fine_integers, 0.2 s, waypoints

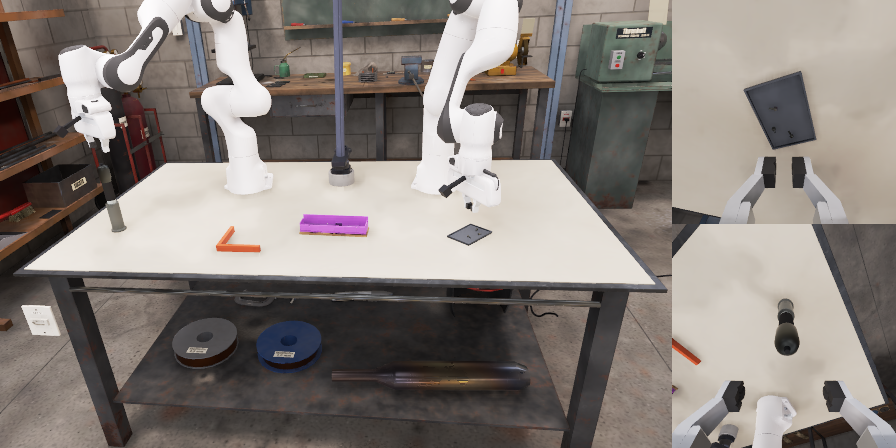R 429 -685 284, 0 0 -100, -56 -83 0, 70. L 446 433 95, 0 0 -100, -87 -50 0, 14. Camera 1770 240 674, -89 -14 -43, -13 99 -5
42895,-68467,28406,-30021,9133,14,7000,44559,43302,9465,-27200,15710,81,1375

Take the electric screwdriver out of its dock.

42895,-68680,27685,-30051,9157,-10,7000,44554,43307,9481,-27208,15710,74,1375
